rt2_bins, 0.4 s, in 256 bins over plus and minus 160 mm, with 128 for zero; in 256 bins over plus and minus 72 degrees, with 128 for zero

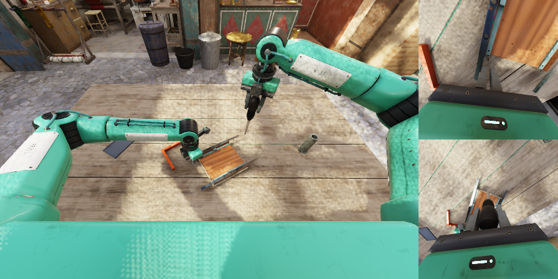R 569 -167 282, -2 1 -100, -49 -87 0, 37. L 476 76 40, -1 0 -100, -83 -56 0, 8. Base. Head 0 52. Camera 131 -1 647, 61 0 -79, 0 -100 0

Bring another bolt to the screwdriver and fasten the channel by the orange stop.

0 128 128 128 128 128 128 190 133 131 127 128 128 128 234 128 128 128 128 128
